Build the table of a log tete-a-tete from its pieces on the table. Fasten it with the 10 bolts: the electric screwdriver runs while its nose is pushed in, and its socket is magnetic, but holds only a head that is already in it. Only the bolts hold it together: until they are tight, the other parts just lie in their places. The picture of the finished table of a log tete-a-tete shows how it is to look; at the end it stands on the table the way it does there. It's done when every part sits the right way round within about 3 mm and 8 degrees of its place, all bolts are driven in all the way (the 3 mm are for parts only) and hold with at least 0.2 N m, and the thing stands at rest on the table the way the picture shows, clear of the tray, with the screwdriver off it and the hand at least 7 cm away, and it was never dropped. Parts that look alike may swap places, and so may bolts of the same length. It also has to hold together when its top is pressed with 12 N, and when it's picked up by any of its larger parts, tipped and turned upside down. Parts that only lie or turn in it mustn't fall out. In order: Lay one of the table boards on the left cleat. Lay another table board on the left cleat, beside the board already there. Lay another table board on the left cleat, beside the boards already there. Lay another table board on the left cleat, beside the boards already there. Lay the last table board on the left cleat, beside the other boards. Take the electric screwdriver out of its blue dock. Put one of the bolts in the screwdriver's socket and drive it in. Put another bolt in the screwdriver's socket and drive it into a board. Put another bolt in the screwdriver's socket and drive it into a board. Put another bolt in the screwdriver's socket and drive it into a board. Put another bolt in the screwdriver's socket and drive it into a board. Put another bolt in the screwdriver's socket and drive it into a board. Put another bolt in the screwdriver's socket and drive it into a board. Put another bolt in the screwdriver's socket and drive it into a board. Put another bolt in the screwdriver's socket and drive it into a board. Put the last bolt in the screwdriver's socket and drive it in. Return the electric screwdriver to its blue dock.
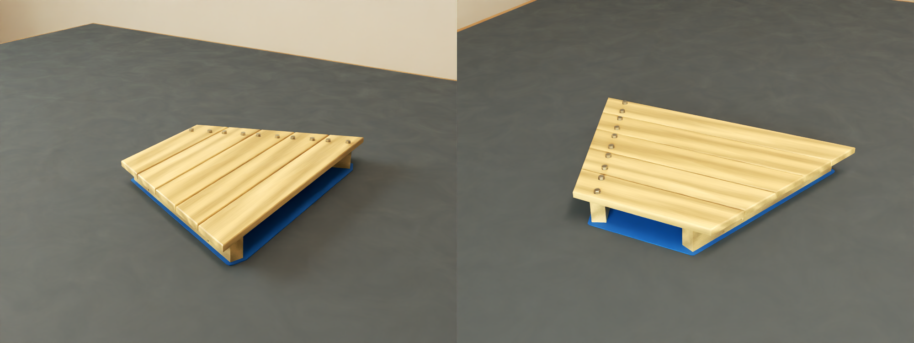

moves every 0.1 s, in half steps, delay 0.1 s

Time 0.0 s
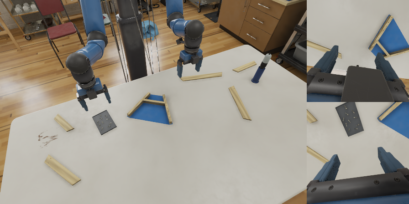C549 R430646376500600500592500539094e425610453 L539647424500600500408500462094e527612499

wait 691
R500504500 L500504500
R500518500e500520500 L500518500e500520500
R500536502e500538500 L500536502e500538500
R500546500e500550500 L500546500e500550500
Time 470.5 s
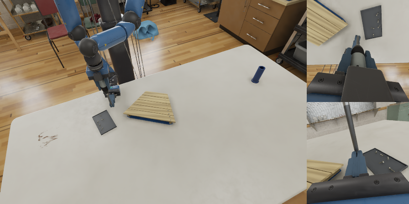C549 R431688408512510401401500488001e385616488 L431651408501600501401501484032e467599478

L500500500
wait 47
R500498500500500500514
R500498500500500500508
hold
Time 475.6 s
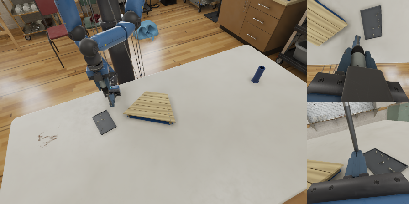C549 R431688408512510401401500488001e385616489 L431651408500600501401500484032e467599478

hold
hold
R500498504
R498498508
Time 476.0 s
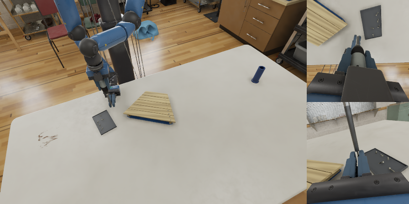C549 R431688408512510401401500488009e385616489 L431651408500600501401500484032e468599478

R497496516500500500500
R495494524502500498500
R493494526508502494500 L502498498
R489498521515504487500 L506496502
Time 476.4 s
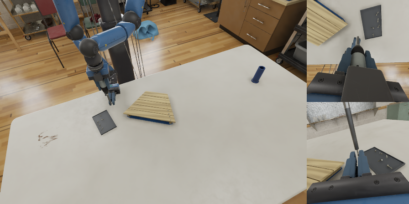C549 R430687412512511401401501488008e382615489 L431651408500600501401500484032e468599478

R490504506527506479500 L524494501
R490508494537508472500 L548498502
R491510486539512470500 L570502501
R493512482541514470500 L586502500
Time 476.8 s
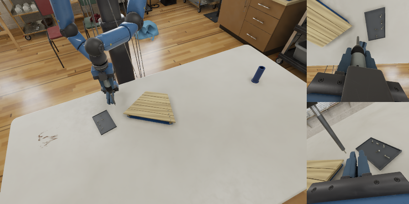C549 R428688412510532406402521497008e373613494 L438651408500600500401500484032e470601479

R491514482543516470500 L594504502
R489512482541518470500 L596504504
R491510482541520472500 L594506502
R491510484541524476500 L592508500
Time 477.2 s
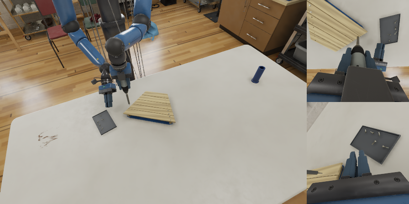C549 R426691408508558419410540519008e373612502 L459652408499600500401499484032e480605483

R491512484539526478500 L594508500
R491512484541528478500 L596508500
R493510484541530480500 L596510500
R491510486541530482500 L596510498
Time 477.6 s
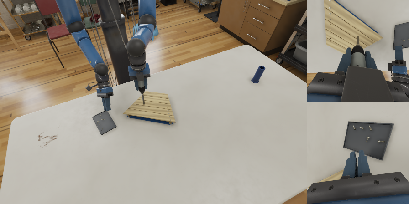C549 R424693404506579439425544550008e380614502 L480654408499600500401499484032e487607486

R489510486541532484500 L596508500
R489508486541536486500 L596506502
R489506486542536490500 L586506502
R489504486540536494500 L570508501
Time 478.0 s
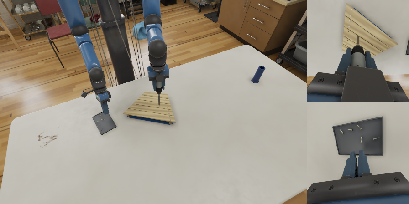C549 R422695401504594465447531579008e388616493 L502657408499600500401499484032e495608487

R489506488538536496500 L548510500
R492508490536534498500 L524512501
R492510490530528499500 L508510502
R494516492520520499500 L500506502
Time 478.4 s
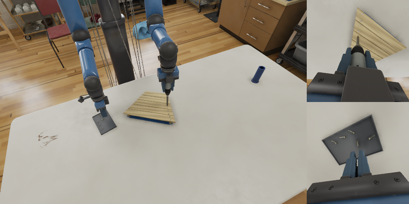C549 R420697398501600492470507595008e395616477 L511660408500600500401500484032e498608487

R496516498512512501500 L498504502
R498512500
R498508500500502500500
hold
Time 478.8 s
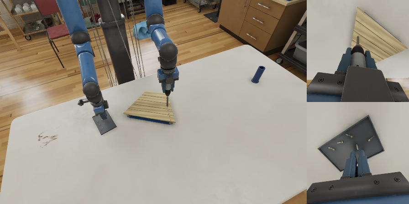C549 R419700397500600500478500598008e397615469 L511661408500600500401500484032e498608487

hold
hold
hold
hold
hold
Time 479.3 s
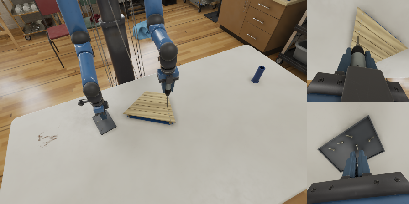C549 R419701397500600500479500598008e397615469 L511661408500600500401500484032e498608487

hold
hold
hold
hold
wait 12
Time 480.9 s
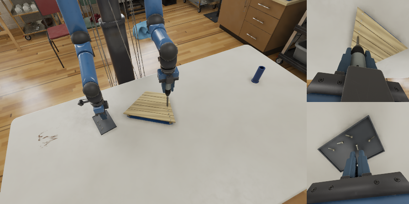C549 R419701397500600500478500598008e397615469 L511661408500600500401500484032e498608487

hold
hold
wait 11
L500500500
R498504500 L500506500
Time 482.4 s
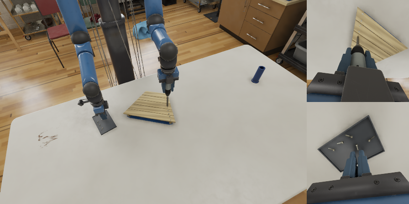C549 R419701397500600500478500598008e397615469 L511661408500600500401500484032e498608487

R496510500 L498510500
R494512500 L498508500
R494514500
R496512500
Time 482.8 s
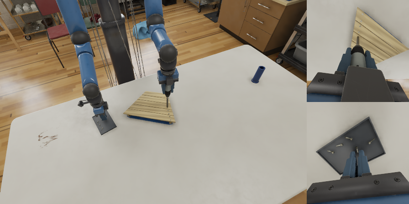C549 R418703397500600500479500598008e397615469 L511663408500600500401500484032e498608487

R498508500
R500506502
R500506502
hold
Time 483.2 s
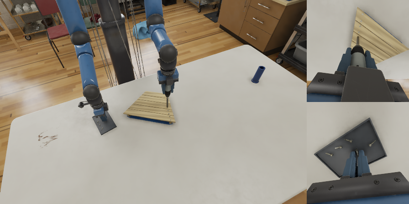C549 R418705397500600500478500598008e397615468 L511663408500600500401500484032e498608487

R500502500
R500502500500500500492
hold
hold
hold
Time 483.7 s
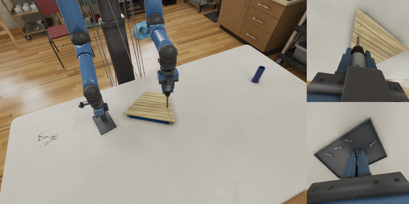C549 R418705397500600500479500598008e397614468 L511663408500600500401500484032e498608487

hold
hold
hold
hold
hold
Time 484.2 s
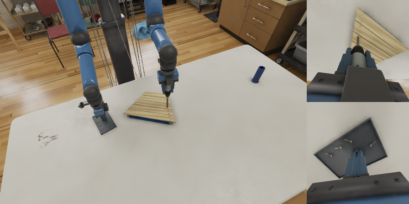C549 R418705397500600500478500598002e397614468 L511663408500600500401500484032e498608487

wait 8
R500498502 L500498500
R500492502 L500500500
R500482500498498500500 L500504500
R502474500496496500500 L500506500
R504474502490490500500 L500504502
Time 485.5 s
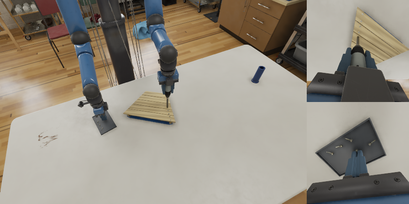C549 R418703397500600499477501597002e397615469 L511664408500600501401500484032e498608487

R506478504482482501500 L500508502
R508482504472474501500 L500510502
R510486504466466502500 L500510502
R512490505462462504500 L500510502
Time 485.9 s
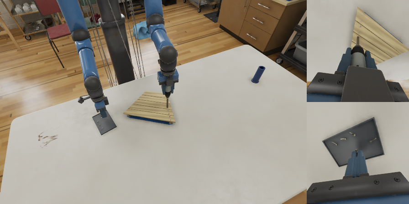C549 R420698398501598483462516591002e394616478 L511664408500600500401500484032e498608487

R512492505460464506500
R512492505458464510500
R512492507459464512500 L500508500
R512492509461466514500
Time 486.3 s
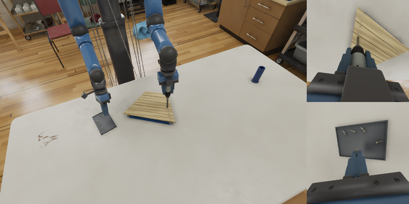C549 R422696400504589454437538568002e388616493 L511665408500600500401500484032e498608487

R512492507459470518500 L498508502
R512490507459472520500
R512490509461472520500
R512490507463474522500 L500510500
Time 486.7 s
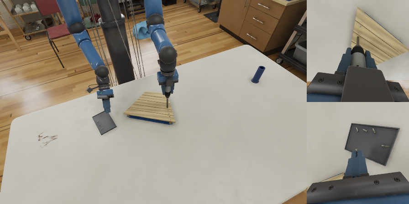C549 R425694402507571430418544537002e382614500 L511665408500600500401500484032e498608487

R512490507463478524500
R512488507461480524500
R512488507461482526500
R512486507459482530500
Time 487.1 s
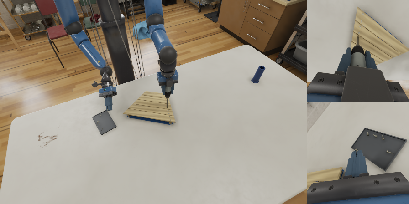C549 R427692404509550414407535511002e378614500 L511665408500600501401500484032e498607487

R512484509457484532500 L500510502
R513486511457488530500
R514486509461490528500
R512488507469492523500
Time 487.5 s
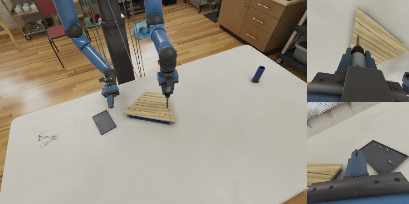C549 R430689407511522403401512492002e379615493 L511665408500600500401500484032e498608487

R506492506479496517500
R502496502488498511500
R502498500
R500500500498500500500
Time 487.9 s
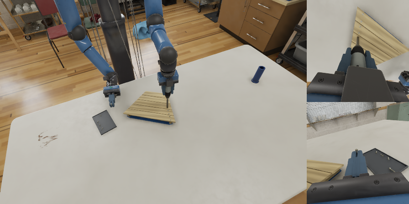C549 R431688408512510401401500488002e385616489 L511665408500600500401500484032e498608487

R500500500
hold
hold
hold
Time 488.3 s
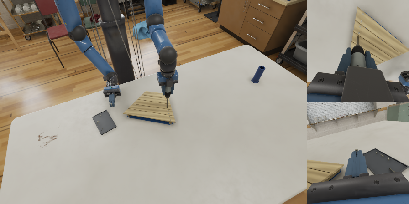C549 R431687408512509401401500488002e385616488 L511665408500600500401500484032e498608487

L500510502
hold
hold
hold
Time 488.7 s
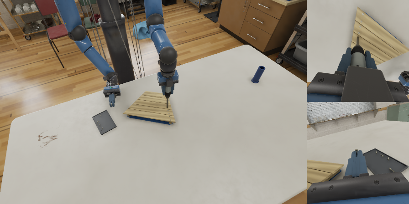C549 R431687408512509401401500488002e385616488 L511666408500600500401500484032e498608487

L500508500
hold
L500510502
hold
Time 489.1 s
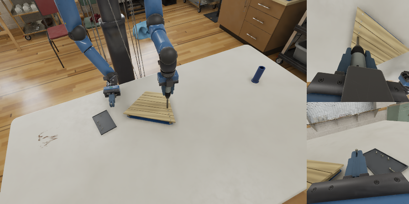C549 R431687408512509401401500488002e385616488 L511666408500600501401500484032e498607487

hold
hold
hold
hold
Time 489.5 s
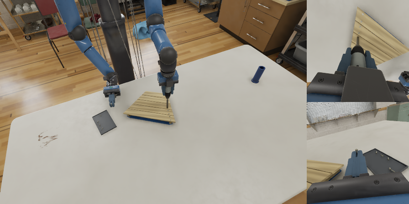C549 R431687408512509401401500488002e385616488 L511666408500600500401500484032e498608487

hold
hold
hold
hold
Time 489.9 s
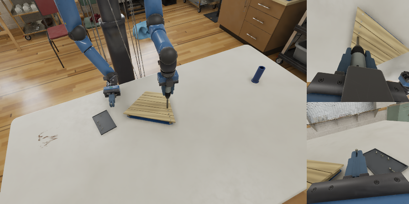C549 R431687408512509401401500488002e385616488 L511666408500600500401500483033e498608487

hold
hold
hold
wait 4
L498496500
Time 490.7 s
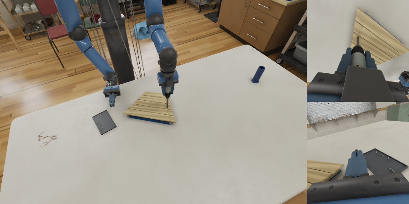C549 R431687408512509401401500488002e385616488 L511666408500600500401500484033e498608487

L498482500
L498484500
hold
hold
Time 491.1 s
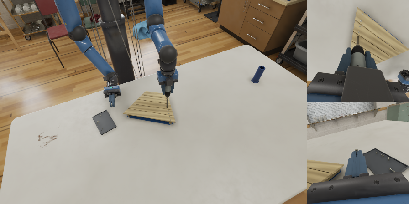C549 R431688408512509401401500488002e385616488 L511664408500600500401500484033e498608487

hold
hold
hold
hold
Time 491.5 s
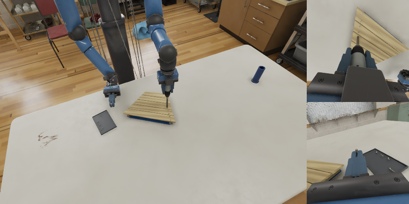C549 R431688408512509401401500488002e385616488 L511663408500600500401500484033e498608487

hold
hold
hold
hold
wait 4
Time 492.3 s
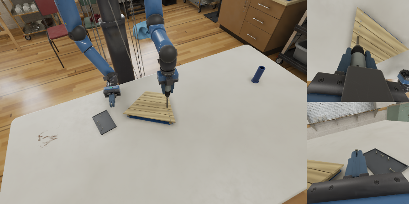C549 R431688408512509401401500488002e385616488 L511663408500600500401500484033e498608487

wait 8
L500494502
L500486502
L490476500
L472468501
